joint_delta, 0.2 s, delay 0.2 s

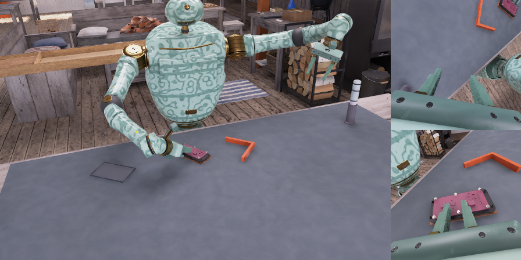R joints 79 28 -77 62 -85 108 -136, 511 -87 800, -53 68 -50, 79 62 1, 23. L joints 139 82 -105 84 -118 138 -87, 441 495 1027, 0 -36 -93, -68 -68 26, 60. Torso joints 209. Base. Camera 1671 -249 1503, -87 15 -47, 20 98 -5

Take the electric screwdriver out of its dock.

R504500501503501501504500 L606467379328317583113503 T498 B500500500
